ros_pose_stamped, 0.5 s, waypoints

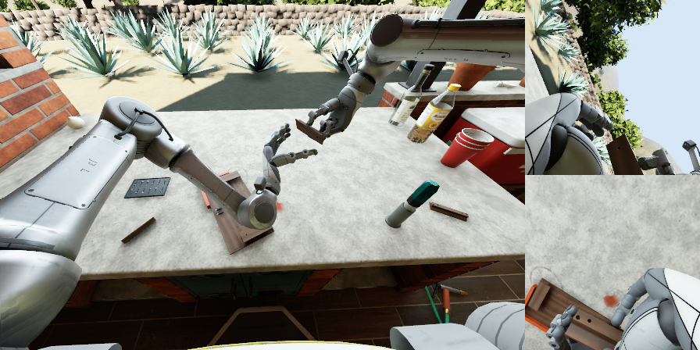R 565 -156 276, -34 88 -34, 14 -30 -94, 17, tips 16 28 122, 18 74 124, 7 49 67, -11 46 60. L 544 -123 262, 41 -84 34, -90 -44 0, 104, tips 9 10 133, 25 -113 135, 6 -113 135, -11 -113 132. Base. Camera 136 -6 545, 69 -3 -72, -4 -100 0
right_pose: {position: {x: 0.5654, y: -0.1556, z: 0.2757}, orientation: {x: -0.802, y: -0.158, z: 0.098, w: 0.568}}
right_gripper: {position: 0.0168}
right_thumb: {thumb_x: 0.0160, thumb_y: 0.0284, thumb_z: 0.1225}
right_index: {index_x: 0.0183, index_y: 0.0738, index_z: 0.1239}
right_middle: {middle_x: 0.0070, middle_y: 0.0488, middle_z: 0.0673}
right_ring: {ring_x: -0.0110, ring_y: 0.0464, ring_z: 0.0601}
left_pose: {position: {x: 0.5438, y: -0.1231, z: 0.2617}, orientation: {x: 0.487, y: -0.303, z: 0.694, w: 0.436}}
left_gripper: {position: 0.1037}
left_thumb: {thumb_x: 0.0087, thumb_y: 0.0102, thumb_z: 0.1330}
left_index: {index_x: 0.0246, index_y: -0.1126, index_z: 0.1345}
left_middle: {middle_x: 0.0064, middle_y: -0.1129, middle_z: 0.1350}
left_ring: {ring_x: -0.0113, ring_y: -0.1130, ring_z: 0.1317}
base: {forward: 0.0000, left: 0.0000, turn_left: 0.000}

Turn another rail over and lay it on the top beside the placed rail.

right_pose: {position: {x: 0.5645, y: -0.1551, z: 0.2742}, orientation: {x: -0.802, y: -0.158, z: 0.099, w: 0.567}}
right_gripper: {position: 0.0021}
right_thumb: {thumb_x: 0.0180, thumb_y: 0.0431, thumb_z: 0.1183}
right_index: {index_x: 0.0203, index_y: 0.0587, index_z: 0.1177}
right_middle: {middle_x: 0.0070, middle_y: 0.0489, middle_z: 0.0672}
right_ring: {ring_x: -0.0110, ring_y: 0.0465, ring_z: 0.0600}
left_pose: {position: {x: 0.5458, y: -0.1262, z: 0.2624}, orientation: {x: 0.488, y: -0.302, z: 0.693, w: 0.437}}
left_thumb: {thumb_x: 0.0087, thumb_y: 0.0097, thumb_z: 0.1329}
left_index: {index_x: 0.0245, index_y: -0.1123, index_z: 0.1344}
left_middle: {middle_x: 0.0064, middle_y: -0.1130, middle_z: 0.1350}
left_ring: {ring_x: -0.0118, ring_y: -0.1025, ring_z: 0.1317}
base: {forward: -0.0001, left: 0.0000, turn_left: 0.000}
